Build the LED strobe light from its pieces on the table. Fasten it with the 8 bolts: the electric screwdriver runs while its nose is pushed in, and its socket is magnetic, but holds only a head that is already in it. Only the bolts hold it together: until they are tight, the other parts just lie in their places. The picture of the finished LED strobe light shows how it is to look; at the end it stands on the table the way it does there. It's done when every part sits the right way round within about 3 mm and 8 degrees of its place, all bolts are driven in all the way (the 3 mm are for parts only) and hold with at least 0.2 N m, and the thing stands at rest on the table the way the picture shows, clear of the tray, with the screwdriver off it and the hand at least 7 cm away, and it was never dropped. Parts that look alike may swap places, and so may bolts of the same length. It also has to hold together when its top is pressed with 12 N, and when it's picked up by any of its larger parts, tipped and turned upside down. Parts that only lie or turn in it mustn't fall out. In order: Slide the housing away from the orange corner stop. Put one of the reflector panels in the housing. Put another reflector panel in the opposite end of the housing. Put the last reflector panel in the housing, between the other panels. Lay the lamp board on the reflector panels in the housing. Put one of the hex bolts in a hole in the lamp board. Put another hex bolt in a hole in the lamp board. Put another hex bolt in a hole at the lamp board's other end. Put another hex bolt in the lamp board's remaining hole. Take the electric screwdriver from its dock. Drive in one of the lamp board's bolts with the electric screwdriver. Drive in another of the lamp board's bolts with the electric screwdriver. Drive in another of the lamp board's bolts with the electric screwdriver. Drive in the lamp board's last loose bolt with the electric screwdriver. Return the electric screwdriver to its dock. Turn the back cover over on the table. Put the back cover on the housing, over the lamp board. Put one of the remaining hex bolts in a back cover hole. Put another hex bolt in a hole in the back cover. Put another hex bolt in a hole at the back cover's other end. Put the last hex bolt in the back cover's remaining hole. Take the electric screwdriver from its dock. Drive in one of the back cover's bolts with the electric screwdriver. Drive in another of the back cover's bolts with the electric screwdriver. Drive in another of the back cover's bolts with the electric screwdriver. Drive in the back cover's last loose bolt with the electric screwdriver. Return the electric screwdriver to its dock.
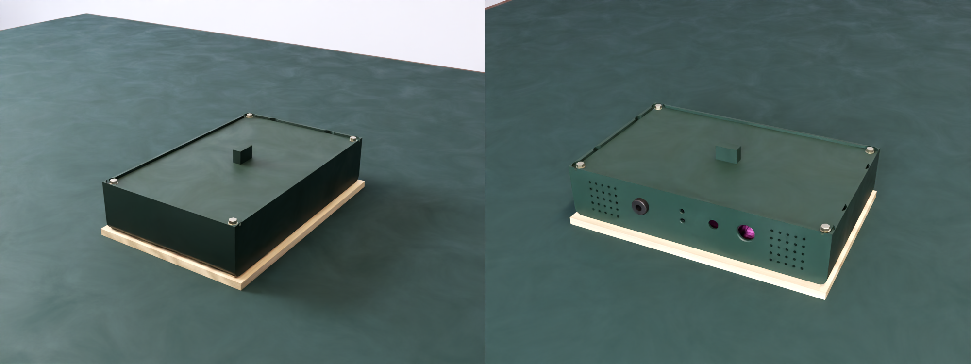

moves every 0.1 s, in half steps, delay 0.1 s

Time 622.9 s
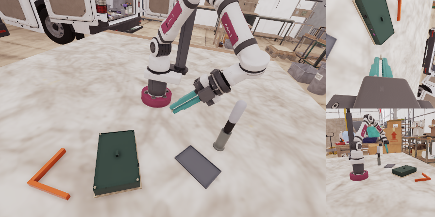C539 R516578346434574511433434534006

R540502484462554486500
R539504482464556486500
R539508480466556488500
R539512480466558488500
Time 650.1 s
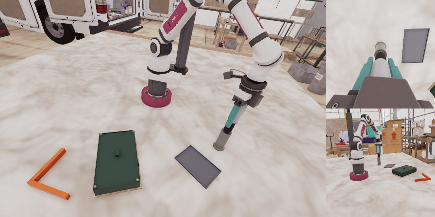C539 R571592350500600500418500443034

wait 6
R502498500
R502488498
R504476499
R505456497498500500500
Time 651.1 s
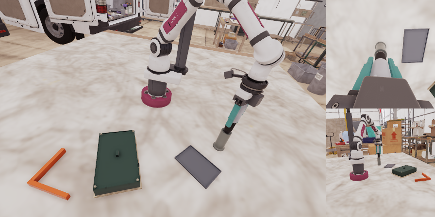C539 R571590350501600500418501443034

R505438497498500500500
R503422495
R503416495
R500422498
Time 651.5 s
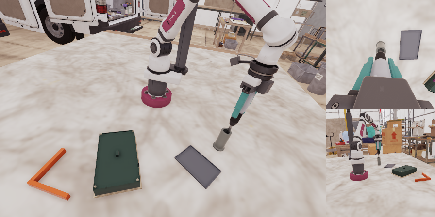C539 R572575349501600500418500443034

R500434502
R495452503
R495472503502500500500
R496488501
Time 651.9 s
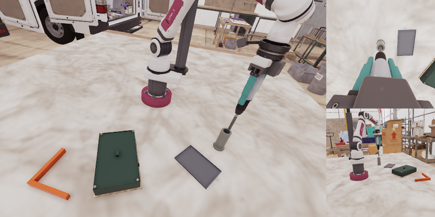C539 R572566350501600500418500443034

hold
R500498500
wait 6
R490496498
R478492497502500502500
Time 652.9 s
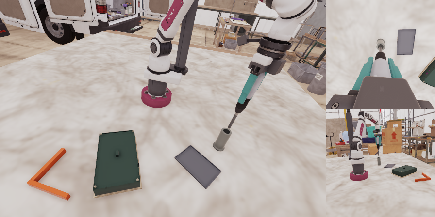C539 R571565350501600500418501443034

R458490497502498502500
R437490498503496503500
R419488496505496505500
R407486496507494506500
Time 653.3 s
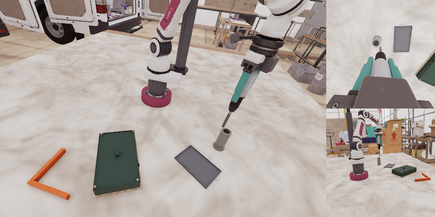C539 R563563349500600501419501442034

R401486494507494506500
R398486496507492508500
R395492493507492508500
R392500490507492508500
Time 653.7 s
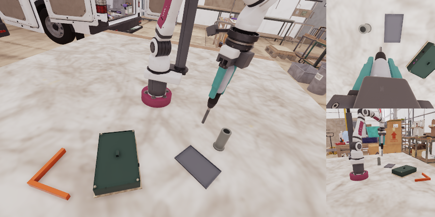C539 R544561348497600506421501438034

R391504492505492507500
R395508495504492509500
R397512496507492508500
R397516494507492508500
